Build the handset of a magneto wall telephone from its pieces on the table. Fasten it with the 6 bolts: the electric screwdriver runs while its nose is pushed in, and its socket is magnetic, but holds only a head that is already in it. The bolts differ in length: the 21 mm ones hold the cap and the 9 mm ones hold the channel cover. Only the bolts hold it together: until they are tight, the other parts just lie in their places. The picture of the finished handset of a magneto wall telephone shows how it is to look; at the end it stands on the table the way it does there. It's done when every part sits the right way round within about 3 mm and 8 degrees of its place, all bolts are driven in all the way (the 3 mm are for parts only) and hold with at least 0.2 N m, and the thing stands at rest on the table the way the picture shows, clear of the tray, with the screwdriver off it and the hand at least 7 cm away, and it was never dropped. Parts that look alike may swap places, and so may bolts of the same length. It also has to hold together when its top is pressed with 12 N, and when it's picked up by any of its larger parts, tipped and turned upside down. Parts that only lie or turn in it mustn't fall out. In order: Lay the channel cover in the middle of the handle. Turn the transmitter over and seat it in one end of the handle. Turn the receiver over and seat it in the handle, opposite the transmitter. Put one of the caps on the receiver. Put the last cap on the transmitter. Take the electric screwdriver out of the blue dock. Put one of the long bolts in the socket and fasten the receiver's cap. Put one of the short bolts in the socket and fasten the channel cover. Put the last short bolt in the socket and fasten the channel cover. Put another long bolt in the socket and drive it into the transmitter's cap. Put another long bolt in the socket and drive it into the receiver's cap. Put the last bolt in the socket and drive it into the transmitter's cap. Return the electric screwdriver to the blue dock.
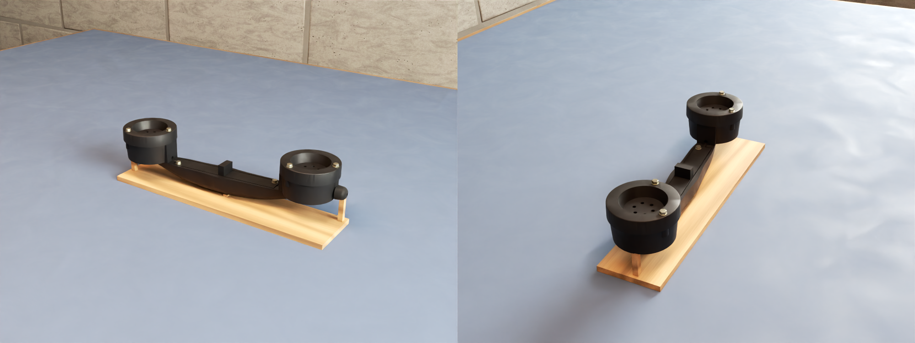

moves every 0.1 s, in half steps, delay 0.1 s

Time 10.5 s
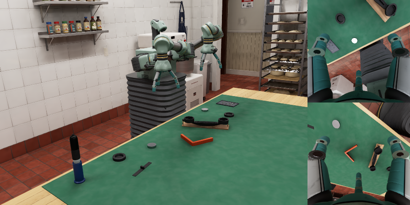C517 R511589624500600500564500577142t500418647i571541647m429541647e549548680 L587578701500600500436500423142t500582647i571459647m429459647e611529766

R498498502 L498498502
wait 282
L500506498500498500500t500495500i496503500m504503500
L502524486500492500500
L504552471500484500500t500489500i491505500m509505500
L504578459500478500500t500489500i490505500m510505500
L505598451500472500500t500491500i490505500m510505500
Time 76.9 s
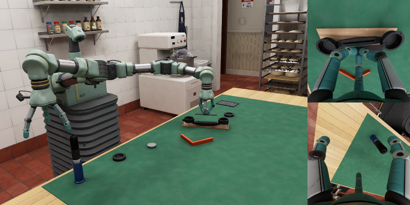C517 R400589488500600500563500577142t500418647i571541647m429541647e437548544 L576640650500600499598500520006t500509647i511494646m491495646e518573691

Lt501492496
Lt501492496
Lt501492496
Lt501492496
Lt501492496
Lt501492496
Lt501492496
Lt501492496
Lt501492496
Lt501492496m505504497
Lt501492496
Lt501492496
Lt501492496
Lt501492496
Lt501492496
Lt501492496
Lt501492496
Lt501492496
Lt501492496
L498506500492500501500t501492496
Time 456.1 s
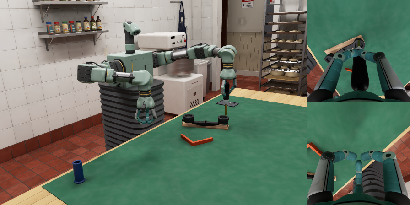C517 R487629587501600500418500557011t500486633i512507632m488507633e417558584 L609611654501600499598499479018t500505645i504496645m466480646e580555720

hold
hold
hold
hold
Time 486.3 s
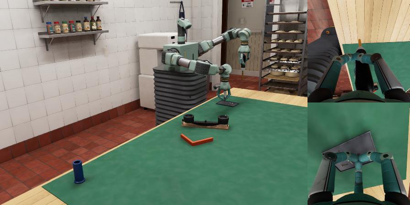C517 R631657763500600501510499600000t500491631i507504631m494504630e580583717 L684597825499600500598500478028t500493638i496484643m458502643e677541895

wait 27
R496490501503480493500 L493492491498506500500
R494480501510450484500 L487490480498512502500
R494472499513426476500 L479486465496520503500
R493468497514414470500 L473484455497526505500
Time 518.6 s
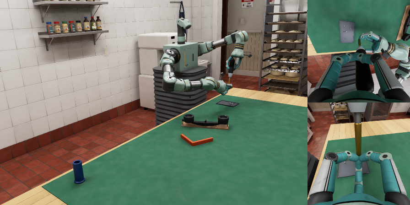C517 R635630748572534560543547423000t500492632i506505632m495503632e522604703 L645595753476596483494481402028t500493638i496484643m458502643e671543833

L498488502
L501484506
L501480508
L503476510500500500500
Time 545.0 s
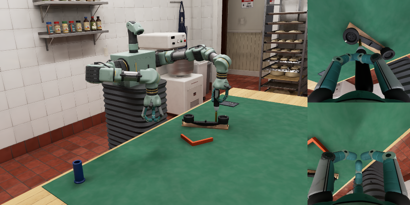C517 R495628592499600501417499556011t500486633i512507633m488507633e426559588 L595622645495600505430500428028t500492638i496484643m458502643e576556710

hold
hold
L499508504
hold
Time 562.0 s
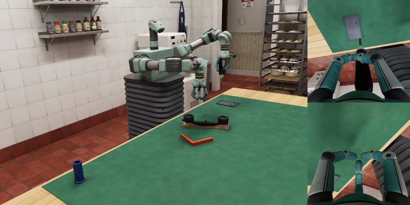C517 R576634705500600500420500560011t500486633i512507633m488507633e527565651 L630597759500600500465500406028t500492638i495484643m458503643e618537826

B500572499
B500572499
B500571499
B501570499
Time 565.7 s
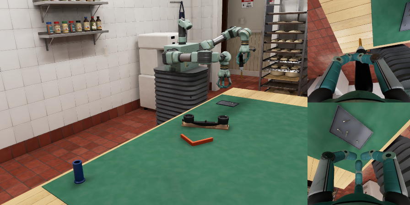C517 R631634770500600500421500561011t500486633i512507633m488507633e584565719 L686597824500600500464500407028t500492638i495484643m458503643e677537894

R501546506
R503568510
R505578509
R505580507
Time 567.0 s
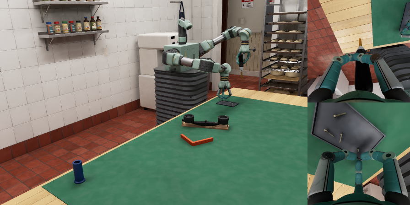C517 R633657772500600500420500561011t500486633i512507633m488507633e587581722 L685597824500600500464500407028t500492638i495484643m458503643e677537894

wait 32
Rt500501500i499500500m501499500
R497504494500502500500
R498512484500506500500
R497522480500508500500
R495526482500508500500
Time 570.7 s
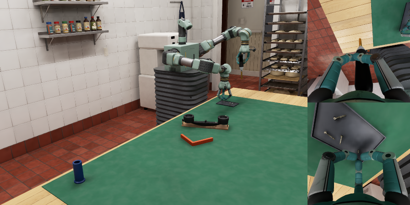C517 R633658771500600500422500562010t500487633i511507633m489506633e586582722 L686597824500600500464500407028t500492638i495484643m458503643e677537894

R495520491
R495512497
hold
Rt500501500i499499500m501500500
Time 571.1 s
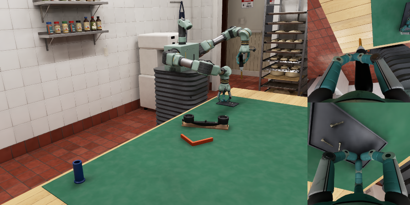C517 R632662769499600500423499564009t500487633i511507633m489506633e585584721 L686597824500600500464500407028t500492638i495484643m458503643e677537894

Rt500505500i496497500m504498500
hold
Rt500505500i495497500m504497500
Rt500505500i495497500m505497500
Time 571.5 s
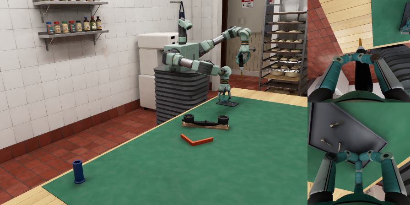C517 R632662769500600500423500564002t500491633i508504633m492505633e585584721 L686597824500600500464500407028t500492638i495484643m458503643e677537894

R494498499t500501499i498499499m501499499
R491498495t500503498i496498497m504498498
R488498490t500504497i495497496m504498497
R488498488
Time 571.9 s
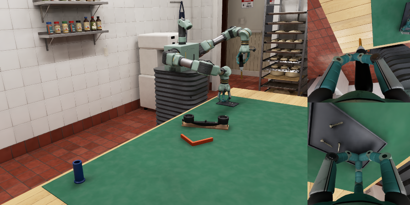C517 R632662769500600500423500564000t500492633i507504633m493504633e585584721 L686597824500600500464500407028t500492638i495484643m458503643e677537894

R488498490t500503498i497498498m503498498
Rt500499499i500500499m499500499
Rt500495499i504502499m496502499
R498498498t500494499i505503499m495503499
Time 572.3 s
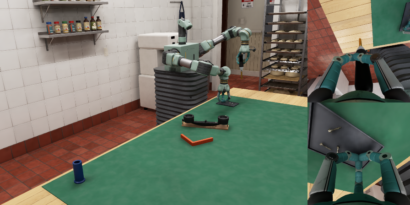C517 R631662767500600500423500564001t500492633i507504633m493504633e583584719 L685597824500600500464500407028t500492638i495484643m458503643e677537894

Rt500495500
hold
Rm499501501
hold
R498490502
R499478504
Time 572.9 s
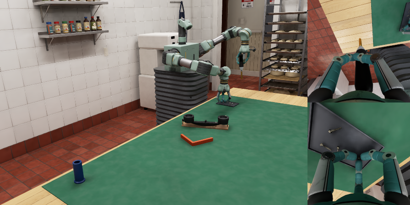C517 R631662767500600500423500564011t500486633i512507632m488507633e583584719 L685597824500600500464500407028t500492638i495484643m458503643e677537894

R500470512
R501472520
R501480520
R500488514
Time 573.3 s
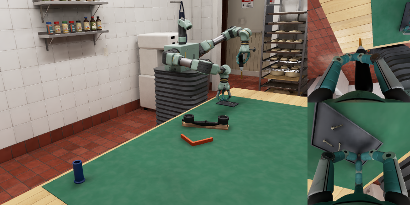C517 R631659769500600500423500564011t500486633i512507632m488507633e584582720 L685597824500600500464500407028t500492638i495484643m458503643e677537894

hold
hold
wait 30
R498500500500502500500
R498508500500506500500
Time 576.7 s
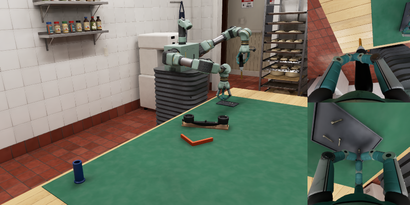C517 R631658770500600500423500564011t500486633i512507632m488507633e585582721 L686597824500600500464500407028t500492638i495484643m458503643e677537894

R498518502500508500500
R496524503500510500500
R496526503500508498500
R496524501
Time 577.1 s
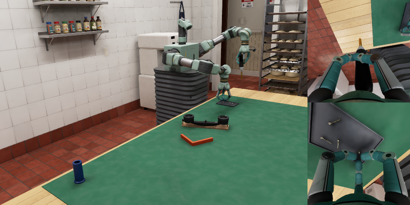C517 R632660771499600500426499567011t500486633i512507632m488507633e585584721 L686597824500600500464500407028t500492638i495484643m458503643e677537894

R496518501
R496510501
hold
hold
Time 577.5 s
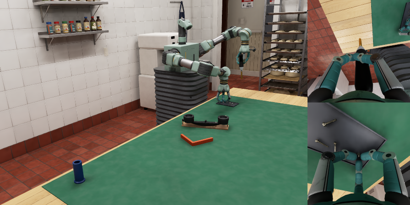C517 R631664771500600500427500569011t500486632i512507632m488507632e585586721 L685597824500600500464500407028t500492638i495484643m458503643e677537894

Rt500501500i499500500m500499500
Rt500503499i497498498m503498498
Rt500505497i494497496m506496496
Rt500505497i493496496m507496496
hold
Rt500503499
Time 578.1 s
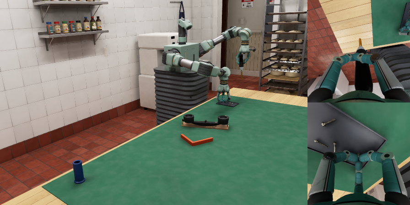C517 R631664771500600500427500569001t500491630i508505630m493504629e585587721 L686597824500600500464500407028t500492638i495484643m458503643e677537894

Rt500500501i499499500m501500501
R498500498
Rt500501500m501499500
R498494498i498499499
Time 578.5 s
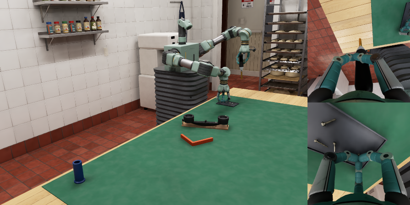C517 R631664771500600500427500569001t500491631i507504630m493504630e585587721 L685597824500600500464500407028t500492638i495484643m458503643e677537894

R498488500
R498482500m502499499
R498478500
R498476500
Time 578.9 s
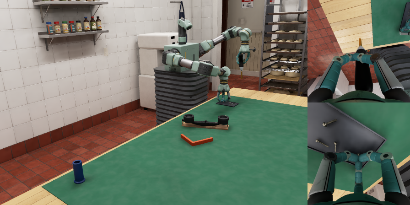C517 R631663771500600500427500569000t500491631i507504631m493504630e585586721 L686597824500600500464500407028t500492638i495484643m458503643e677537894

R496476499
R496476499
R496478499
R498482500
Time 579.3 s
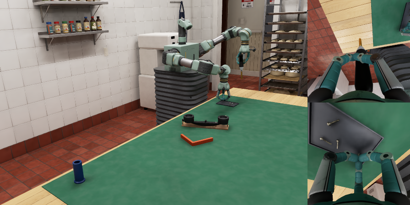C517 R631659771500600500427500569000t500491631i507504631m493504630e585583721 L685597824500600500464500407028t500492638i495484643m458503643e677537894

hold
hold
hold
hold
hold
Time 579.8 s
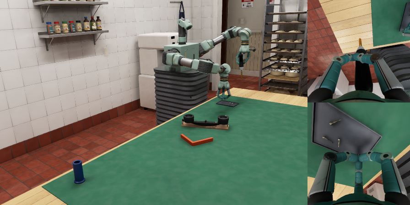C517 R631657771500600500427500569000t500491631i507504631m493504630e585582721 L686597824500600500464500407028t500492638i495484643m458503643e677537894

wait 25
R496492501503492495500 L493494495
R496476499508468487500 L488490484498498502500
R496462499515444478500 L481486468
R495454497516428469500 L475480451497496505500
R495454497515424463500 L469476438497496507500
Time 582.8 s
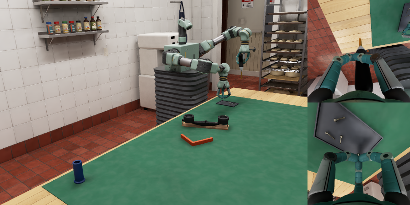C517 R632655771505600504418502558000t500491631i507504631m493504630e582581718 L684597822499600499465499406028t500492638i495484643m458503643e677537892

R497456494512424460500 L463476427497494508500
R497458490510424458500 L460474421495494509500
R498458486506426455500 L458474419495494509500
R497462482503426453500 L458472417495494509500
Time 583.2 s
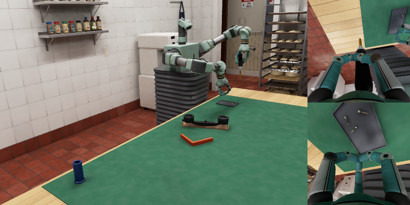C517 R632648770522596518403519518000t500491631i507504631m493504630e571579710 L679593811495600498467496406028t500492638i495484643m458503643e678535882

R497466480501428449500 L456472417495494509500
R499470476497430448500 L454472418495494509500
R502472471494434444500 L454474418495494509500
R506472469491436441500 L454474420495494509500
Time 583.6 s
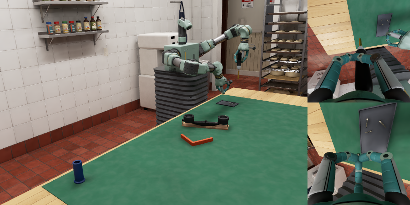C517 R632642767537587531413545478000t500491631i507504631m493504630e558580704 L672589797490599495471492405028t500492638i495484643m458503643e678533870

R507476465487438439500e426512480 L456476419495494509500
R507478463485440438500 L456476419495494509500
R504480461483442436500 L458478419495494509500
R504482461480446434500 L458480421495494509500
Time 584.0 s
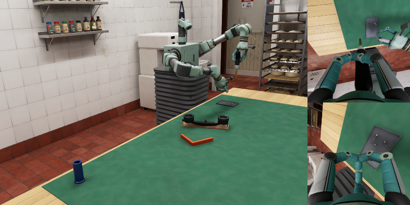C517 R634638762552574543447567448000t500491631i507504631m493504630e545582700 L665586783485599492475489404028t500492638i495484643m459503643e676532858

R504484461478452434500 L459486425495494509500
R505486463478458434500 L459490427495496509500
R505486463476460435500 L462498431495496509500
R505484465474462431500e450594517 L464504434495496509500
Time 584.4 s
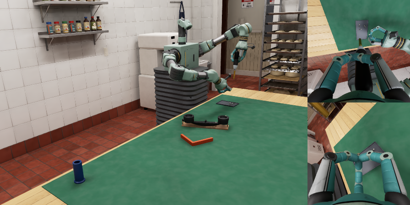C517 R635635755562558552491572431000t500491631i507504631m493504630e534587699 L658584769481598490479485403028t500492638i495484643m459503643e673532846

R507482465472466429500e455608527 L467510442497494507500
R505484467472470431500 L471510450497496505500
R504486475478480449500 L476508461497496505500
L482504470
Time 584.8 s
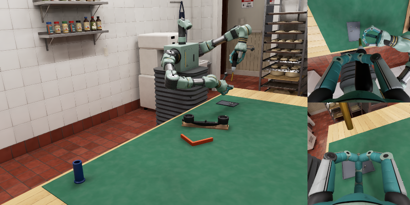C517 R637632749571540558531556423000t500491631i507504631m493504630e526602702 L652586758477597487482483403028t500492638i495484643m459503643e671534836

L490500483
R501496504
L498496500
L499496504500500502500
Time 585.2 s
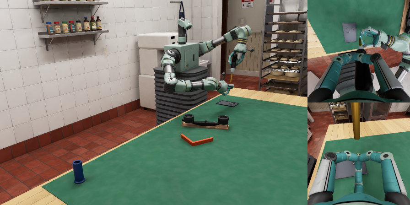C517 R637631747572534560542547422000t500491631i507504631m493504630e524606704 L650587754476596486483482403028t500492638i495484643m459503643e669536832

hold
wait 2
L501496504
hold
hold
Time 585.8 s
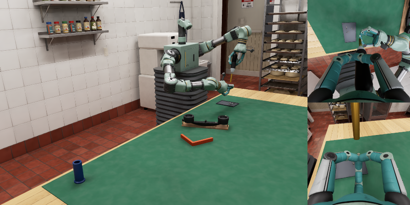C517 R637631747572534560542547422000t500491631i507504631m493504630e524606704 L650587754475596486483482403028t500492638i495484643m459503643e669536832

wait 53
L496506501
L493522497
L491534493
L491538491
